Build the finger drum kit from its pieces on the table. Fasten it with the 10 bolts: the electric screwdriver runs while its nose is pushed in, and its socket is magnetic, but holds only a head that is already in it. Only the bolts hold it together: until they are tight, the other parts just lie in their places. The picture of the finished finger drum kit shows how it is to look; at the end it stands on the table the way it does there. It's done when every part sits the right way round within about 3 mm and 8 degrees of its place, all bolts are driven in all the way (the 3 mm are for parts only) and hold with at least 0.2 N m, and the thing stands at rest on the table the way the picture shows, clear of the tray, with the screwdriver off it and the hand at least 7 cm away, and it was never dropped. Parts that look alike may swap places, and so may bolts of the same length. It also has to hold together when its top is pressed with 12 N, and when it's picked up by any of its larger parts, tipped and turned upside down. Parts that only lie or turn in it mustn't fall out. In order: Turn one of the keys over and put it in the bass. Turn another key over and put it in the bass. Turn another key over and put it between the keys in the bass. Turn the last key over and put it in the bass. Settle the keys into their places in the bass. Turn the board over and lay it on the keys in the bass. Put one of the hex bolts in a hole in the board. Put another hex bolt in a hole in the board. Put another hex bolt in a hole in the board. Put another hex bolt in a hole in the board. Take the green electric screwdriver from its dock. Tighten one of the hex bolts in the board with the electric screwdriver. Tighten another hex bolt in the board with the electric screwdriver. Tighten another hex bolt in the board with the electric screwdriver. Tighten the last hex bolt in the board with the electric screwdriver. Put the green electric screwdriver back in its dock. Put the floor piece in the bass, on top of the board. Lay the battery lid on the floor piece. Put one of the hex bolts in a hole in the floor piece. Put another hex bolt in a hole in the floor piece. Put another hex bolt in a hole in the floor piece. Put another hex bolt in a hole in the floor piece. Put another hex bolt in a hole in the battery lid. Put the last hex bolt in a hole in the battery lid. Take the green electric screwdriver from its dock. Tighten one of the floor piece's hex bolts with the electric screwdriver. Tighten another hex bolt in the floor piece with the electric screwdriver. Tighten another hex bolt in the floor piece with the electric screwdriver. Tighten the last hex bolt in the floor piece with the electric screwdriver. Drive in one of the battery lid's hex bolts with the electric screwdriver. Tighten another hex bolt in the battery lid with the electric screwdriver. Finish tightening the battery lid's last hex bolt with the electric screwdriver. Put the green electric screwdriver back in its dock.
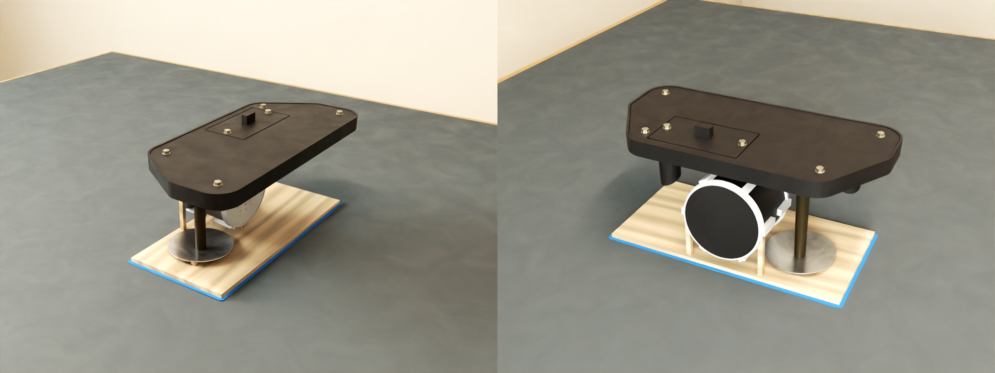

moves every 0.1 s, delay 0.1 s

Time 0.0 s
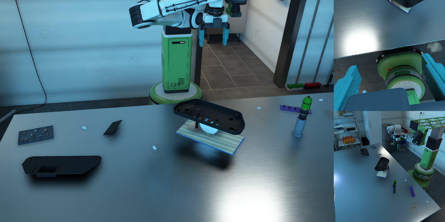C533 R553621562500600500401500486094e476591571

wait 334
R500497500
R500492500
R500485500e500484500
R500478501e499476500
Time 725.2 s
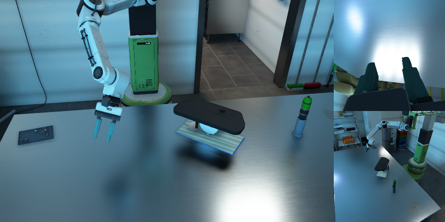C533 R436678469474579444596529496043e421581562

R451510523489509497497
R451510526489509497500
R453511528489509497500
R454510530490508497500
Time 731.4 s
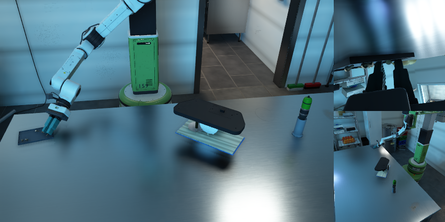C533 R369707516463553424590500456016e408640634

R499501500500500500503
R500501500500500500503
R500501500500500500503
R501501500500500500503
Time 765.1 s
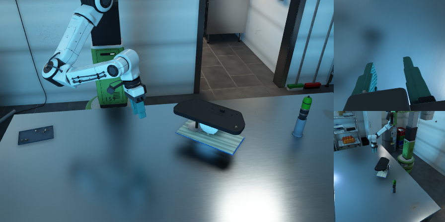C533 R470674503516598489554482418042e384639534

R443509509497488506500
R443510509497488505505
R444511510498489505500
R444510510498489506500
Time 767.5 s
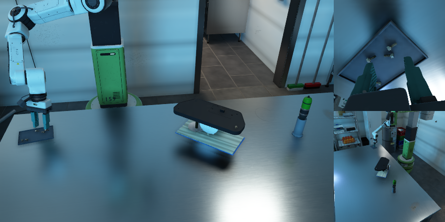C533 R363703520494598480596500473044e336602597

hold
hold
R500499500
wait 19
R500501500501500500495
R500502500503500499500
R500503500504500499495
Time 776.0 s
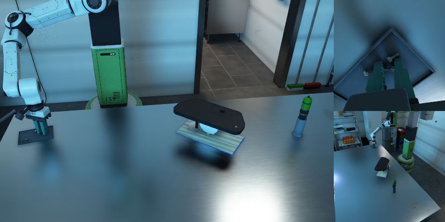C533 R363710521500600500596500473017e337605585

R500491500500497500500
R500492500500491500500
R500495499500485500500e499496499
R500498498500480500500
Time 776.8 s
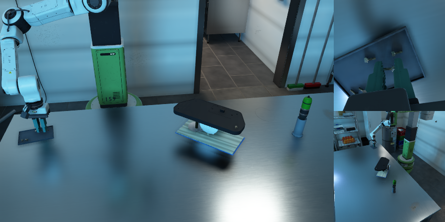C533 R363707520499600500598501518017e336600582

R500499498500471500500
R500499498500471499500
R501499498500471499500
R500500498500471500500
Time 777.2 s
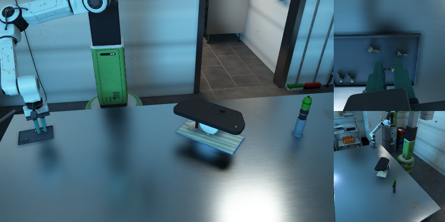C533 R363706519500600500582500558017e336596578

R500500498500471500500e500496494
R500500498500471500500
R500499499500471500500
R501499499500471500500
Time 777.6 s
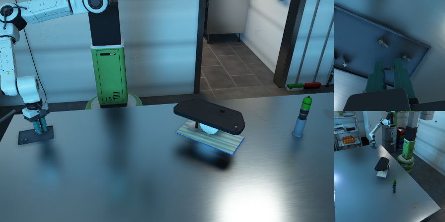C533 R363706518500600500546500589017e336594575

R501500499500471500500
R501500498500471500500e501504502
R501499498500471500500e501508507
R501500499500471500500
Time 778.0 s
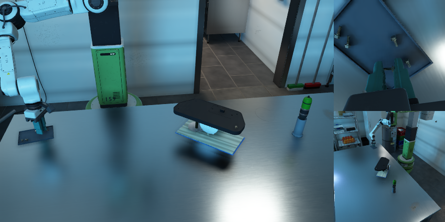C533 R363706517500600500505500600017e336595575

R501501499500471500500
R501500499500471500500
R501499499500471500500e500498497
R501499499500471500500e500507506
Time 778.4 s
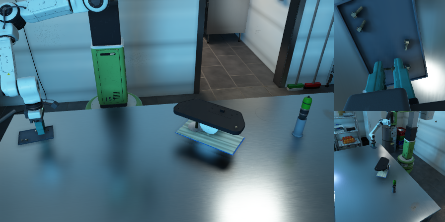C533 R364706517500600500467500595017e336593573

R501500499500472500500
R500500499500475500500
R500501499500478500500
R500501500500482500500
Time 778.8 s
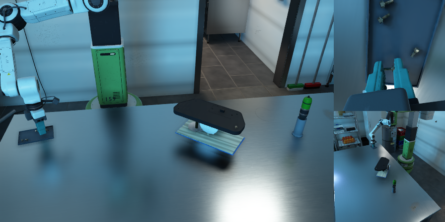C533 R364707516500600500431500572017e336594573

R500502500500487500500e500501499
R500503499500492500500
R501505500500496500500
R501506500500498500500e501508502
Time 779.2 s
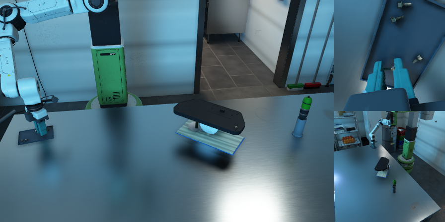C533 R364708516500600500422500562017e337595572

R500506500
Re501507504
hold
R500500500
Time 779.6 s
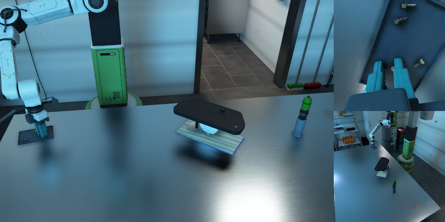C533 R364710516500600500421500562017e337597574

hold
hold
R500500500500500500507
hold
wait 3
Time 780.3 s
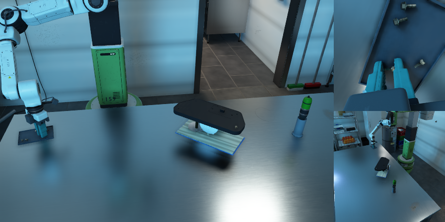C533 R364710516500600500421500562017e337598573

hold
hold
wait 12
R500496501
R500491501
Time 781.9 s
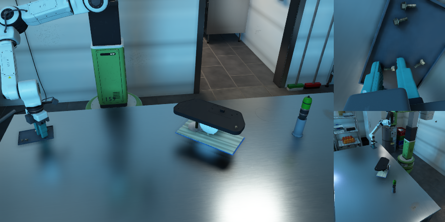C533 R364709516500600500421500562024e337597574

R500488500499503499500
R501490500497508496500
R501494500495513492504
R502496500494518489500
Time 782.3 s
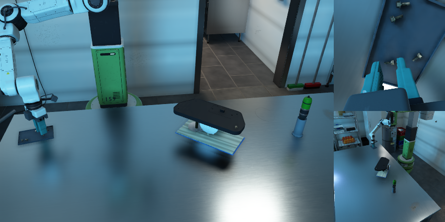C533 R364705516506600496428507569024e336596579

R502496500494521488500
R502496501494522486500
R501496501494523485505
R500496500495523484500
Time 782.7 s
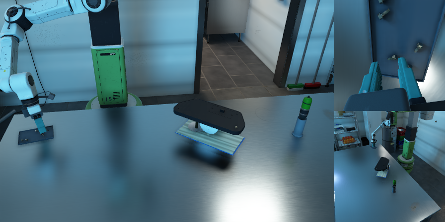C533 R365704516522596483457525587029e336602594

R500496499497523483500
R501496500498522481500e513528532
R500496500499521481500
R500496500499521481500
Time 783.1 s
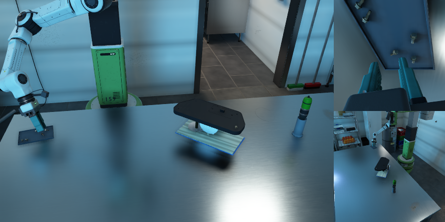C533 R365702516539587470495534594029e341613607

R499496500500520480503
R499497500501519479500
R499496500503518478500
R499496500504518478500
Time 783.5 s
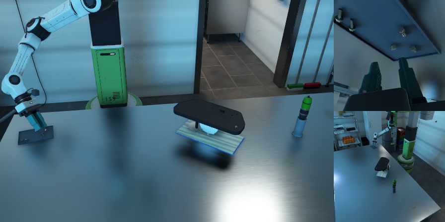C533 R364700516555572458536526590032e347622614

R498496501504516478503
R498497501504514479497
R498498501504512482500
R499499501503509485500
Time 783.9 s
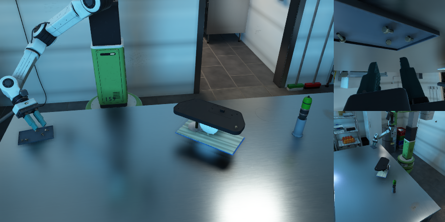C533 R364699517564559450556509582029e352629616

R499502500502506489500
R500506500501503494500
R500506500501501498500
hold
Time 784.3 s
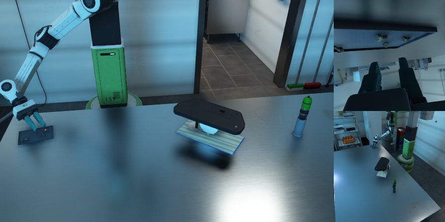C533 R363701517567553448561500579029e354632615

R501501500500500500503
hold
hold
hold
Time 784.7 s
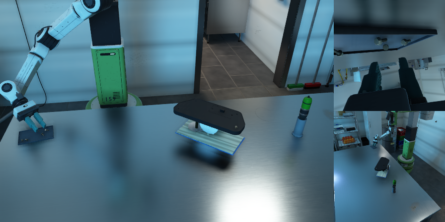C533 R364701517567553448561500579030e354632615

R499500500500500500503
R500500500500500500497
hold
hold
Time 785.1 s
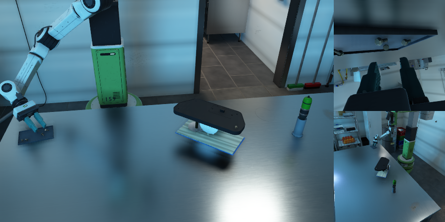C533 R364701517567553448561500579029e354632615

R500499501500500500497
hold
hold
R500500500
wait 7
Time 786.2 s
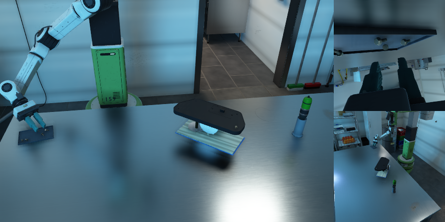C533 R364701517567553448561500579027e354632615

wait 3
R500500500500500500497
R500501499
R500502499
R501503499500500500497
R501503499
R501503499500500500497
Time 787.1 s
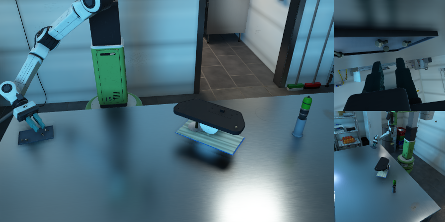C533 R364702516567553448561500579021e355633614

R500503499
R500503500500500500497
R500503500
R501503500
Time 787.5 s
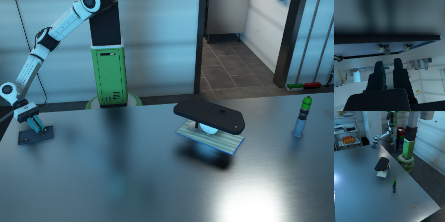C533 R364704516567553448561500579015e355634614

R501504499
R500505499
R500506500
R500505500
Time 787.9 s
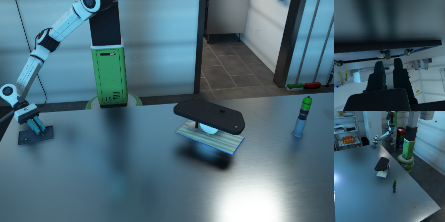C533 R364706516567553448561500579015e356635613

R500504500
R500503500
R500503500
hold
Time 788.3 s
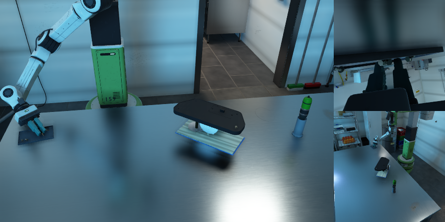C533 R364707516567553448561500579015e356636612

hold
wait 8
R501501501
R501501501501500501495
hold
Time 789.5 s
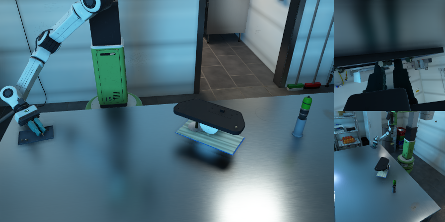C533 R364707516567553448561500579015e356636612

R500501500500500500495
hold
R500501500500500500497
hold
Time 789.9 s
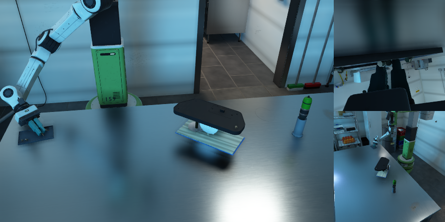C533 R364707516567553448561500579009e356636612

hold
hold
R501501500500500501497
hold
hold
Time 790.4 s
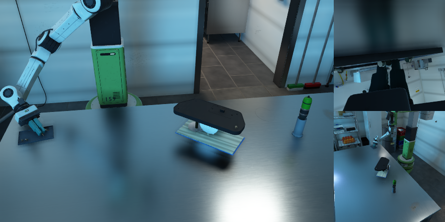C533 R364707516567553448561501579008e356636612

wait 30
R500499500
R501493500
R504486498501500500500
R511481495502500500500
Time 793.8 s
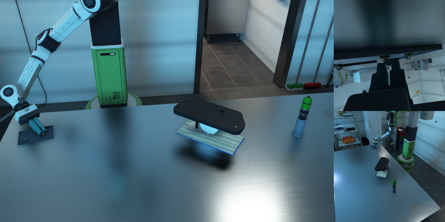C533 R365703515567554448561500579008e355634613

R521480490504500501500
R532482485506501502500
R540484481508502502500
R544484479509502502500
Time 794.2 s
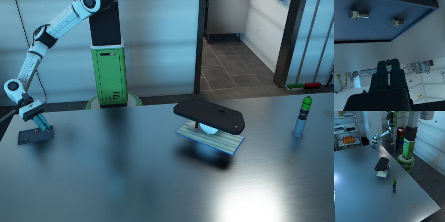C533 R380696509564560453563494578008e351628613

R546484479510502503500
R547483479511502503500
R548484480512503504500
R547484481512503504500
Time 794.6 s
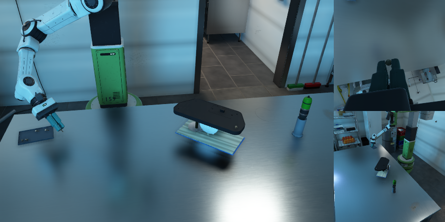C533 R397690501560569460566486574008e341615597

R548484483512504504500
R548484485513504505500
R549485487513505505500
R549485489514505506500
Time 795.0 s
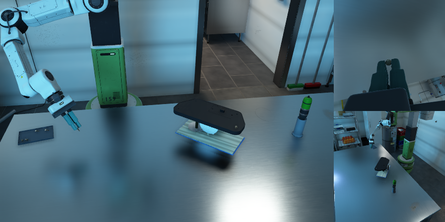C533 R418684494553580471571478567008e339592562

R550486491514505506500e536449414
R551486492515506507500e539472433
R551487495515507507500e539488446
R551486499515507508500
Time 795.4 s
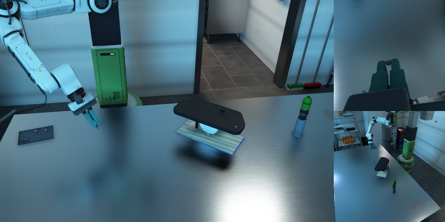C533 R442677491541590486579472554008e355577532

R552487502514507509500
R553489505514507510500
R553488508514507510500
R551490511513507510500
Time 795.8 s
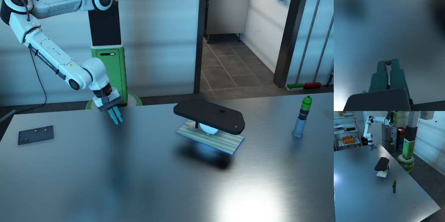C533 R464673494527596502588474540008e378570512

R551491515513507510500
R551492518512507511500
R550492520511507511500
R549492523510507510500
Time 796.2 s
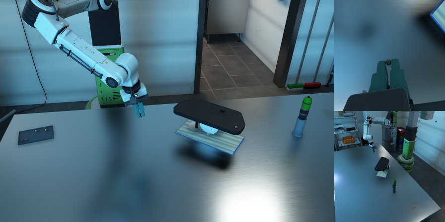C533 R483670501514598515594482528008e404569501

R548493525510506509500
R547493526509505509500
R546494526508505509500
R543495526506505508500
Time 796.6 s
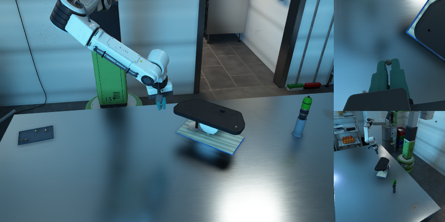C533 R503667511503596528598492518008e428571498

R537497524505504507500
R530501520504503506500
R521507514503502504500
R511511508
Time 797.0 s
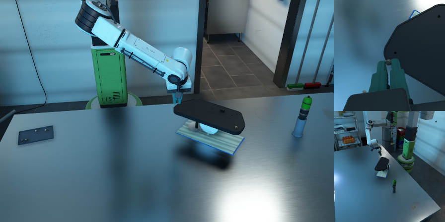C533 R516668520495594533599500513008e444575500

R504510503
hold
hold
hold
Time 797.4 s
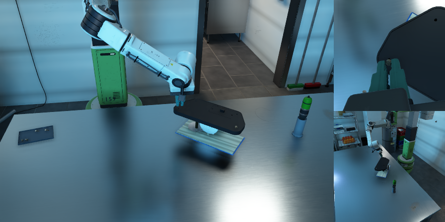C533 R517670521496594534599500513008e446577500

hold
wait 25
R499502500
R499505500
R499507501
